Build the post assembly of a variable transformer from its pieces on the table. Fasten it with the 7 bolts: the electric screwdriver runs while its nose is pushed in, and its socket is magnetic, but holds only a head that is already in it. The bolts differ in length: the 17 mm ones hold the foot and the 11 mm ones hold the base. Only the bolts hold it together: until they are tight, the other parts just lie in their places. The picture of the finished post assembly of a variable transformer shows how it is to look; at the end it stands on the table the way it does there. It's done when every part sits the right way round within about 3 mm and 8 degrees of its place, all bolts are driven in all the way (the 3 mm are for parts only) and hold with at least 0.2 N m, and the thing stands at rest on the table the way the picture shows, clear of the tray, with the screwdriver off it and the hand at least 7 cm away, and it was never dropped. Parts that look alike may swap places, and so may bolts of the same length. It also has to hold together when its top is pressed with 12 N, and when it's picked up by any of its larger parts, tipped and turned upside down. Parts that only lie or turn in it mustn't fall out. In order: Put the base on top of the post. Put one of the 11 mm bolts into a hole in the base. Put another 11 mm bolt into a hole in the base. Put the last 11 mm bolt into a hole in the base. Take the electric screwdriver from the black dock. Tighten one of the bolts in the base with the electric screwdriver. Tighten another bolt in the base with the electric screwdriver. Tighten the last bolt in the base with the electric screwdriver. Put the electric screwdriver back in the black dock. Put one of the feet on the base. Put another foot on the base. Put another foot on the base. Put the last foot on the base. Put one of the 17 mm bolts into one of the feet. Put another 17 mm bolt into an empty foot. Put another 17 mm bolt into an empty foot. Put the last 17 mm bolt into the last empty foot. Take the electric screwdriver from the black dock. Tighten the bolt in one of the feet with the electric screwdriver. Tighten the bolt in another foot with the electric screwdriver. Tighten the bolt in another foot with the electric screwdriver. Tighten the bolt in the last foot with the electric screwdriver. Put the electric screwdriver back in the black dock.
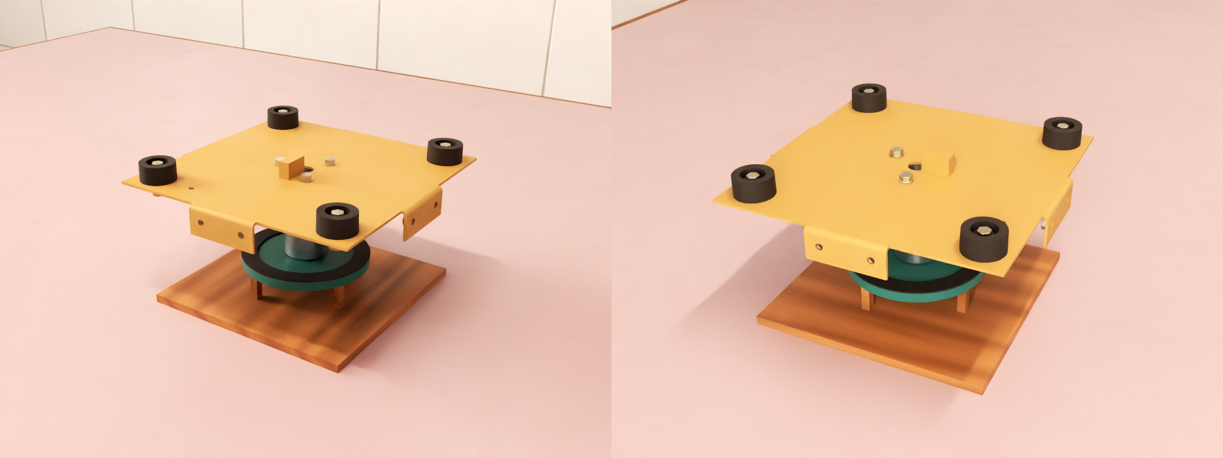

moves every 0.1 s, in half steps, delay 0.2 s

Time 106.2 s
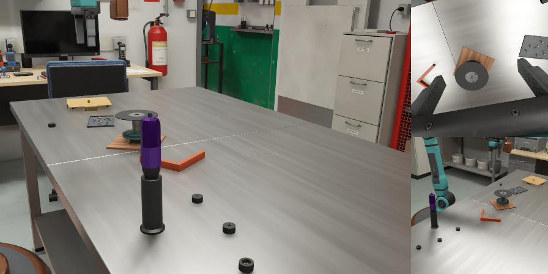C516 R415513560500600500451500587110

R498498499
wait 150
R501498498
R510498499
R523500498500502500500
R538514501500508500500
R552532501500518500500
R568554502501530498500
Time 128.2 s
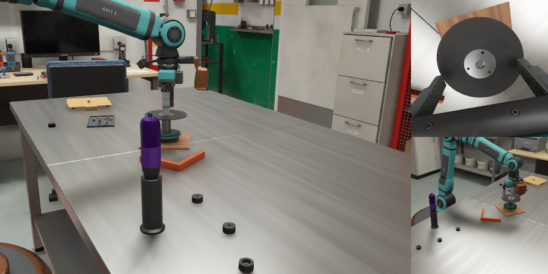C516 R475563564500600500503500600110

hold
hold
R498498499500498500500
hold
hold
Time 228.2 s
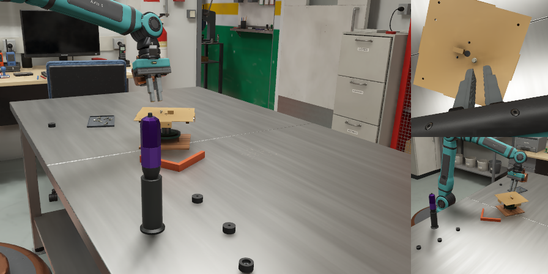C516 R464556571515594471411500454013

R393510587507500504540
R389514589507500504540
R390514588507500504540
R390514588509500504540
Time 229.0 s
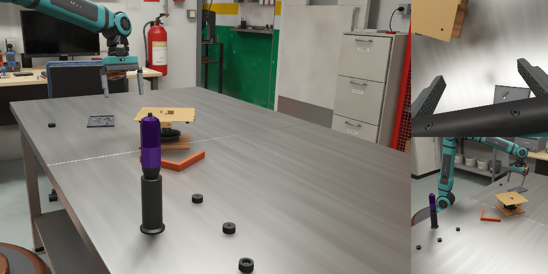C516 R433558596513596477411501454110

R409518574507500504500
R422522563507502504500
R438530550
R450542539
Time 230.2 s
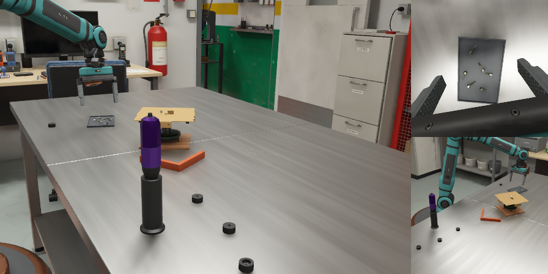C516 R408570618510598482411500454110

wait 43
R499498497500500500460
R499490497500500500460
R498480499502498501460
R496466502505494503460
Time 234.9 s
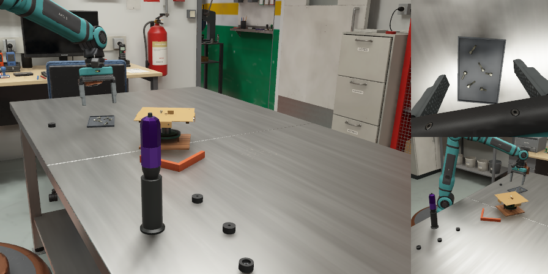C516 R408570618510598482411500454088

R496456507511490505460
R493460510516484508476
R493472514521478512500
R492490516525472517500
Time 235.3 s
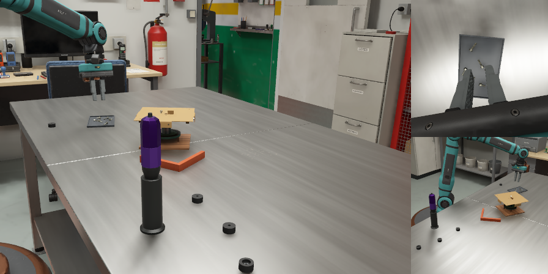C516 R408566619508599485413500451014

R491502518528468519500
R491506518530466523500
R492508516529464525500
R492510516528464526500
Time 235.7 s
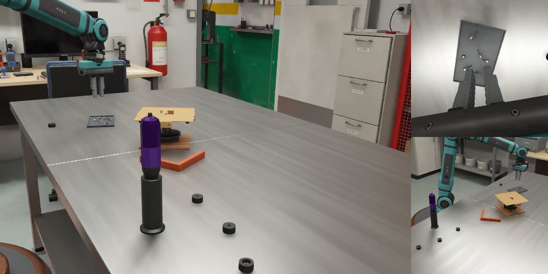C516 R406565621501600498421500439014

R492512516527464528500
R492510516527466528500
R492510516526466530500
R492510516523466530500
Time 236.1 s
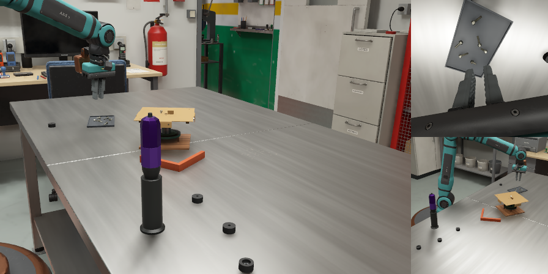C516 R405566624487598511434500425014

R493510517522464532500
R493510517519464532500
R493512517518464534500
R493512514517466536500
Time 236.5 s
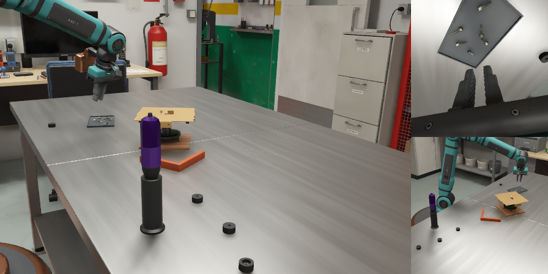C516 R404568627469593519448500414014

R493514514516468537500
R494518513516470540500
R495524511515472542500
R496530509514478543500
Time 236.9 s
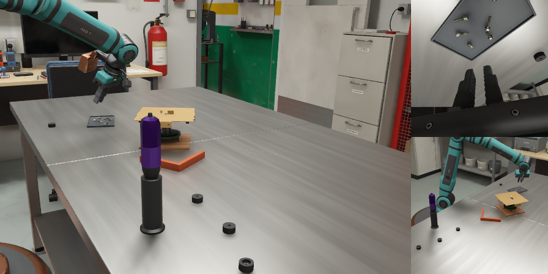C516 R403571630449584519465500406014

R497534508511482544500
R499534504510488543500
R498532503509490537500
R499530502507494529500
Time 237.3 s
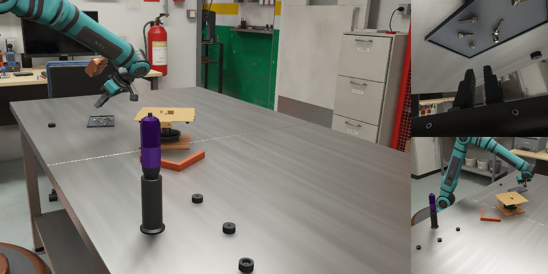C516 R402576631430569518476500403014

R498530499504496519500
R498524499
hold
hold
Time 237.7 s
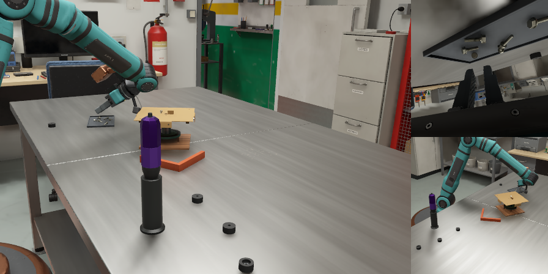C516 R402581632420557517479500402014

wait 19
R499498497
R500504500
R500508500
R502512501500502500500
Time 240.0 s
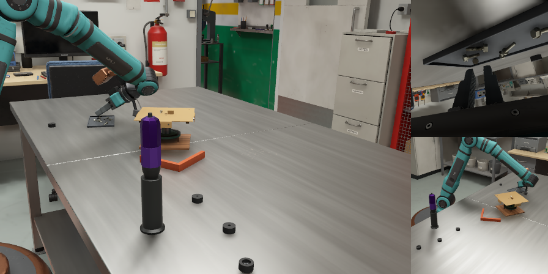C516 R402582632419556517480500402014

R500512500
R501510498
R501508498
R501506498
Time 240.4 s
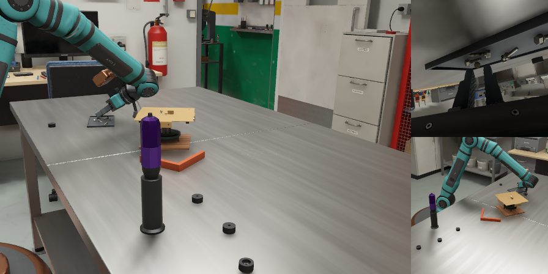C516 R402584632419556517479500402014

R501506498
hold
hold
R499498497
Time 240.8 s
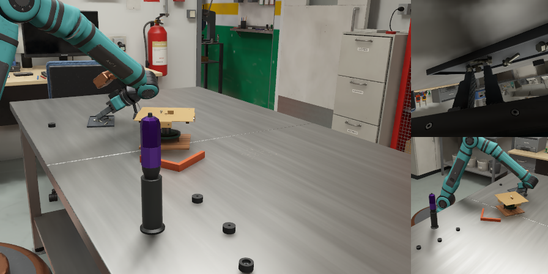C516 R403586632419556517479500402014

R498496499
hold
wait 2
R499498497
hold
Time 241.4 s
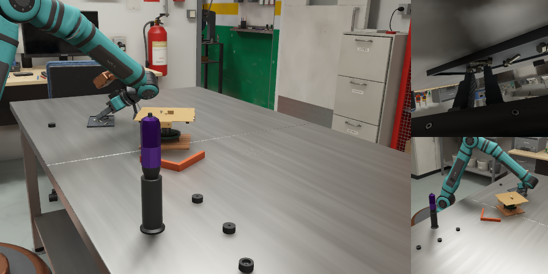C516 R403586632419556517479500402014

R499498497500500500486
hold
hold
hold
hold
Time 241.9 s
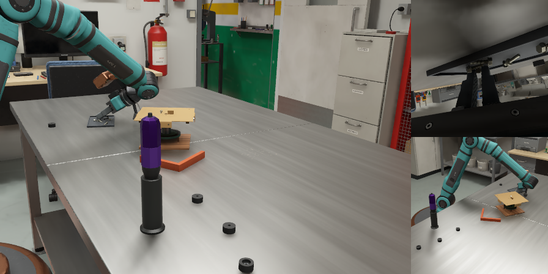C516 R403586632419556517479499402008

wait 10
R498494499
R498484499
R498472496
R499460494501500496500
R500454493500502493500
R503454492497506483500
R507456490495512475500
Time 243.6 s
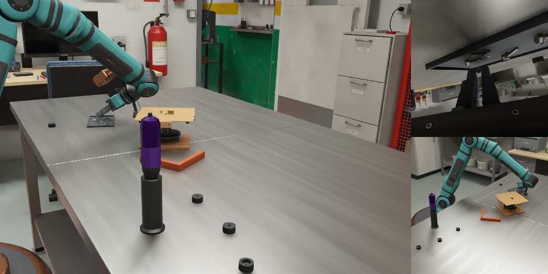C516 R403583632419556517479499402008

R512454486492516466500
R518450481491520460500
R525450473487524458500
R536452464486528457500
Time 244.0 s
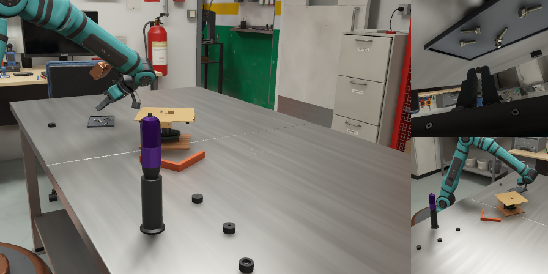C516 R403577631426565519474500403008

R547456455484532460500
R558460445484534463500
R567468439483538467500
R573474434482540469500
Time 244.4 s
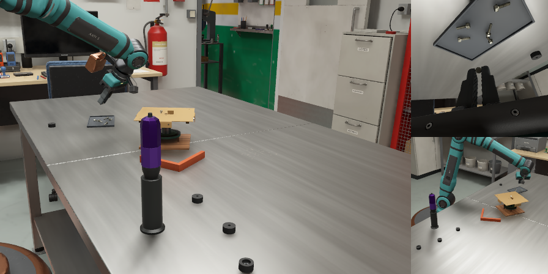C516 R408570627445580523462500408008

R578478430481542471500
R580478428480542472500
R579478425480542472500
R578478427479542474500
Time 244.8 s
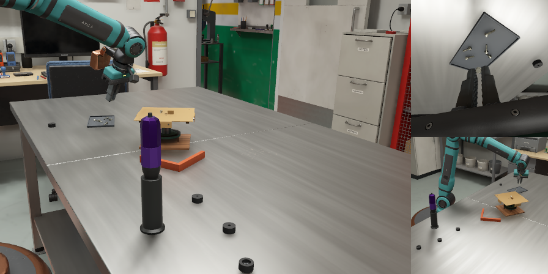C516 R419566618464590524444499417008

R579478425478544476500
R580478428474544478500
R581478429473544479500
R581478429472542481500
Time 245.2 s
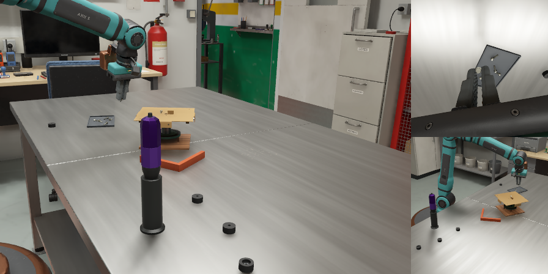C516 R431563607481596520427500432008

R581478429472542481500
R580478431471542483500
R580478431470544484500
R582478432467544488500
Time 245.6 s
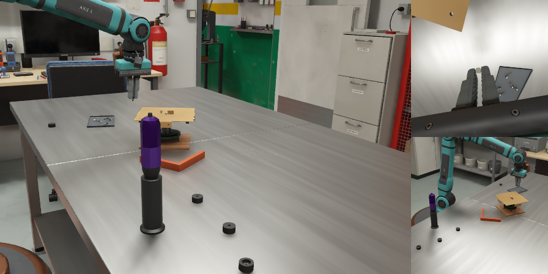C516 R443560597494599509413500450008

R583480430468544490500
R584480429467542492500
R582480428467542492500
R580484428467540495500
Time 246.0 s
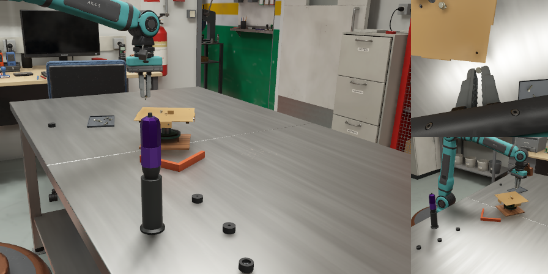C516 R455557587502600494404500471008

R573492434469538496500
R566504441472534498500
R557524451477528499500
R546538461483522500500
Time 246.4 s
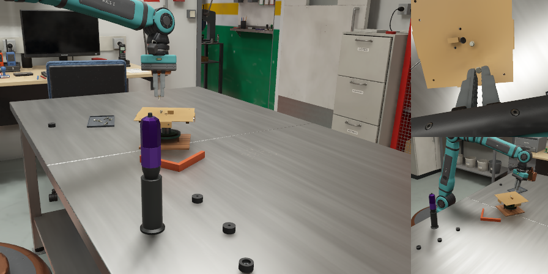C516 R468554576502598478400500492008

R530542474488514499500
R517536482
R506524492
hold
